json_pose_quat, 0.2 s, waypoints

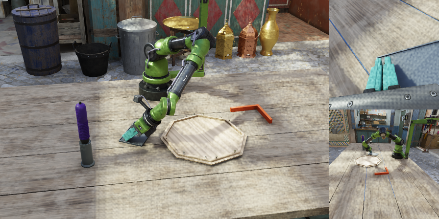R 381 -164 783, -32 -63 -71, -84 54 -10, 6. Camera 1481 -205 1527, -86 14 -50, 16 99 1
{"arm": {"position": [0.381, -0.164, 0.783], "rotation": [0.311, 0.426, -0.819, 0.224], "gripper": 0.006}}

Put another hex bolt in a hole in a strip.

{"arm": {"position": [0.380, -0.163, 0.793], "rotation": [0.311, 0.426, -0.820, 0.223], "gripper": 0.000}}
